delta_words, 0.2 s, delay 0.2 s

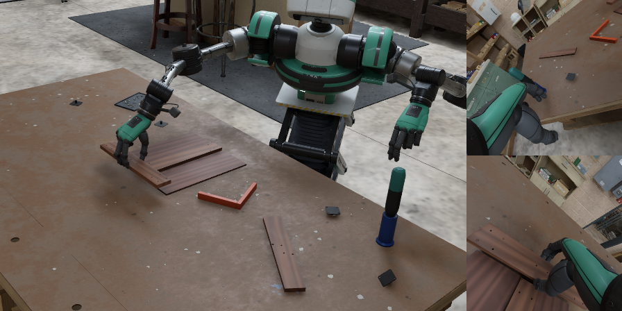R -249 894 1629, -1 100 0, -75 -1 -66, 38, tips 15 18 124, 23 71 126, 7 72 125, -10 43 56, -22 42 50. L 510 781 1558, 0 100 -1, 55 1 84, 74, tips 15 -2 125, 24 -91 126, 6 -91 125, -10 -40 66, -21 -39 59. Base. Camera 1714, 2 47 88, 100 -5 0

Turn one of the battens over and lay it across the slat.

R right 34 down 13 away 32 cw 1 tipleft 1 close 15t502522495i499489498m500488495r500500500l500500500 L right 0 close 1t500500500i500500500m500500500r500499499l500500500 B500500500
